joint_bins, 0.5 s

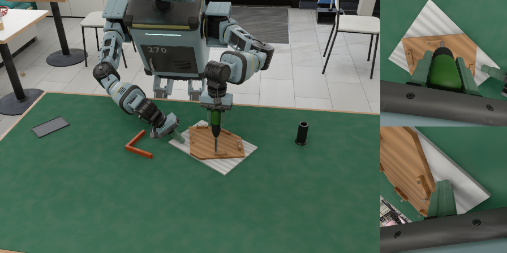R joints 96 -1 -78 56 95 -59 38, 555 152 781, -9 64 -76, 11 -76 -65, 0. L joints 115 41 -73 76 -99 97 29, 627 306 932, 10 -1 -99, -8 -100 0, 36. Torso joints 367. Base. Camera 1769 449 1752, -79 -17 -59, -18 98 -4

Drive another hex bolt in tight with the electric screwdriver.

128 128 128 128 128 128 128 0 128 128 128 128 128 128 128 52 128 128 128 128
